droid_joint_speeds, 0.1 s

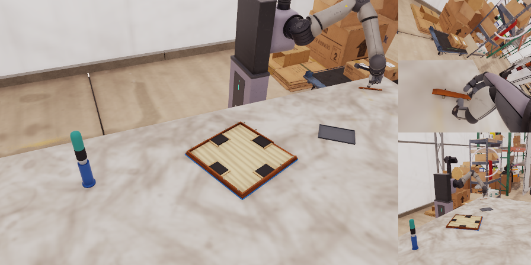R joints 122 6 -50 113 -81 69 40, 399 -355 21, -1 4 -100, 90 43 1, 11, tips 15 23 90, 14 56 92, 6 37 62, -8 34 55. Torso joints 663. Base. Camera -943 -1497 914, 27 74 -61, 94 -35 0

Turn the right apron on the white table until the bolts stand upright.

[-0.19, 0.07, 0.00, -0.59, -0.59, 0.36, -0.38, 0.87, 0.000, 0.000, 0.000, 0.000, 0.000, 0.000, 0.000, 0.000, 0.000, 0.000, 0.000, 0.000, 0.000, 0.000, 0.000, 0.00]
